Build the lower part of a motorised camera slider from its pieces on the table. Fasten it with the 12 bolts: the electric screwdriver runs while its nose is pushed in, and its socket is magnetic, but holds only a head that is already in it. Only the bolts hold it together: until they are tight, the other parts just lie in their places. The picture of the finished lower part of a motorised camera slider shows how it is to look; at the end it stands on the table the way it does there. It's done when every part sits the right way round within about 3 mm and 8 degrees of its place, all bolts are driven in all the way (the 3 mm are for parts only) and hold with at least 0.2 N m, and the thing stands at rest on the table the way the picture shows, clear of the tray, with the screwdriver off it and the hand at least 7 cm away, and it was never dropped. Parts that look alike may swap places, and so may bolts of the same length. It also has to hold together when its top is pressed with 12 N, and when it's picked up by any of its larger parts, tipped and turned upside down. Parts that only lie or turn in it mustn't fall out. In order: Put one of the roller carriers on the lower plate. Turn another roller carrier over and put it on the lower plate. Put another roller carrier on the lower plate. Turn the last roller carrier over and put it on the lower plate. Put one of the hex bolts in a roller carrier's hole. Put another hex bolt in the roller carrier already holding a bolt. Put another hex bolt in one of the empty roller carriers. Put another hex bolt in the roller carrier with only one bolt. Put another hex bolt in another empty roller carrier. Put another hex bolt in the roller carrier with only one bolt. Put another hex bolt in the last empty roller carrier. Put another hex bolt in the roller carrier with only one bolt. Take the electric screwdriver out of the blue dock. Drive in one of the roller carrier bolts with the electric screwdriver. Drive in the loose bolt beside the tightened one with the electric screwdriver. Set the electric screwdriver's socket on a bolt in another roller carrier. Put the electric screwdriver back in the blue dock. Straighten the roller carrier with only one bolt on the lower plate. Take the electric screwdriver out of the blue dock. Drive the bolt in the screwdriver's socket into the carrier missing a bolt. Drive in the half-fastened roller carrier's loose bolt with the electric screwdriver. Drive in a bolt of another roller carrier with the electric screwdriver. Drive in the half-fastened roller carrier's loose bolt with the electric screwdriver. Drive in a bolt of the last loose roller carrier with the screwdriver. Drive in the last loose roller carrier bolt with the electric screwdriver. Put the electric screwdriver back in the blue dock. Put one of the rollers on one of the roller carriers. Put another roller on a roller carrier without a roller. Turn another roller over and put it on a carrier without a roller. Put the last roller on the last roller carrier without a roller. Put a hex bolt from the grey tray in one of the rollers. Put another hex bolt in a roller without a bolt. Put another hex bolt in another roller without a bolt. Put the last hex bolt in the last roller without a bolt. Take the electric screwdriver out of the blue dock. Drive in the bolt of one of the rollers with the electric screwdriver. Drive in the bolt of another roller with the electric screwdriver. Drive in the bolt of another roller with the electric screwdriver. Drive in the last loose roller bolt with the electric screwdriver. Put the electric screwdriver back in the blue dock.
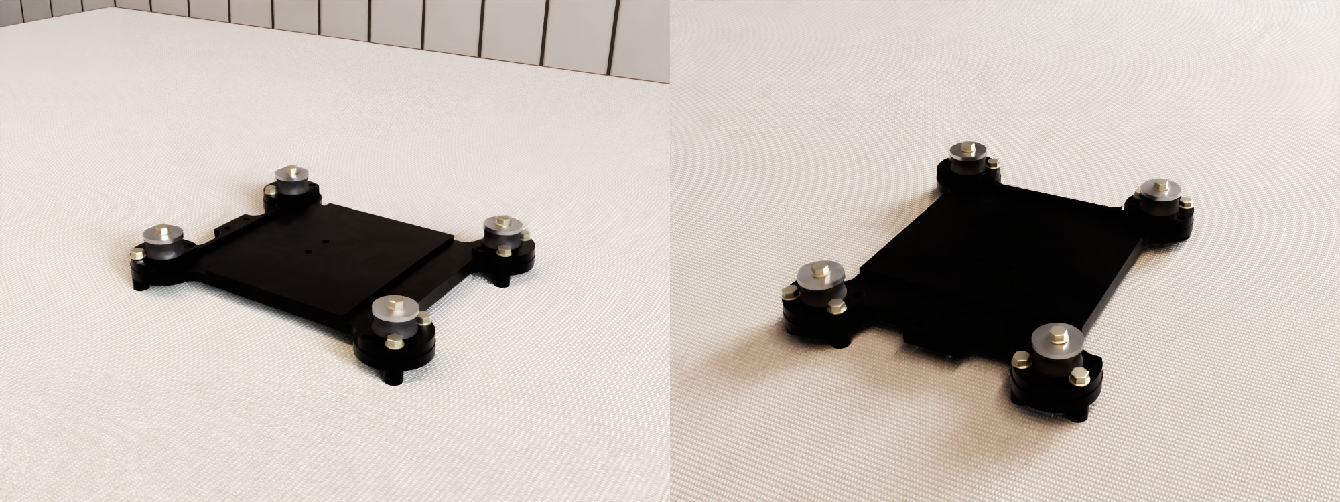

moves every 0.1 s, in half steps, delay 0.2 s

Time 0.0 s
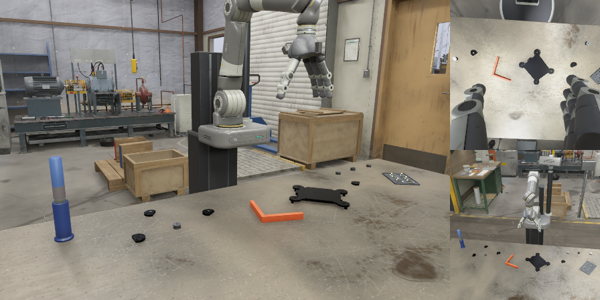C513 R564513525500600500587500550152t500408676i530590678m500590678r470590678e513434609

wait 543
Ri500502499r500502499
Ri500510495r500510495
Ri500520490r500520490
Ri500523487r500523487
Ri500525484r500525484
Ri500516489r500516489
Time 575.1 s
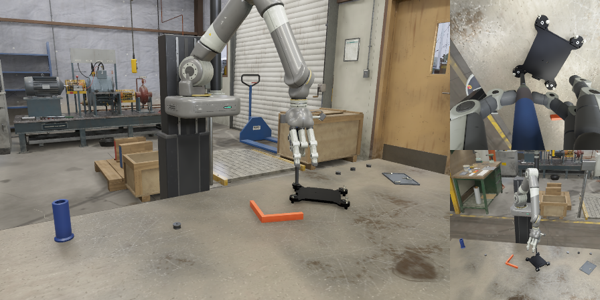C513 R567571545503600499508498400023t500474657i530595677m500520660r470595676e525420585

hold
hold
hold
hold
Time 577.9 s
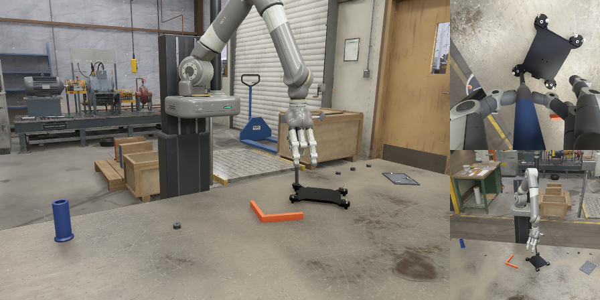C513 R566571544503600499508499400023t500474657i530595677m500520660r470595676e525420585

hold
R497500503
R496500501
hold
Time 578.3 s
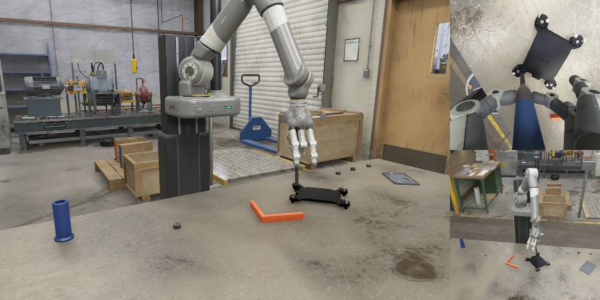C513 R566571545503600499508498400023t500474657i530595677m500520660r470595676e525420585

R497498497
hold
R502500499
R503500500
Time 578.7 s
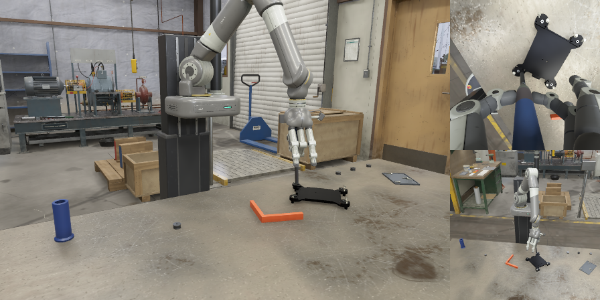C513 R566571545504600499508498400023t500474657i530595677m500520660r470595676e524420585

hold
hold
hold
hold
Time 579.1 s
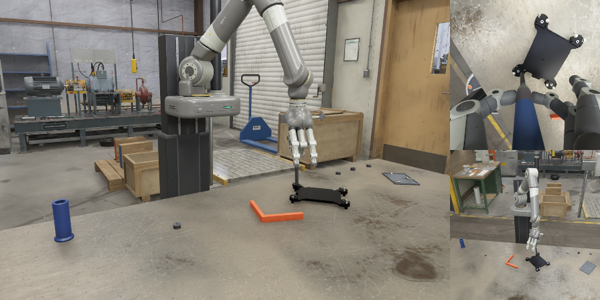C513 R566571545503600499508498400023t500474657i530595677m500520660r470595676e525420585

hold
hold
hold
hold
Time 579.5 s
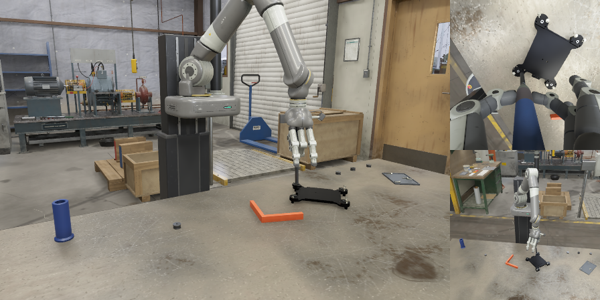C513 R566571545503600499508498400023t500474657i530595677m500520660r470595676e525420585

hold
hold
hold
hold
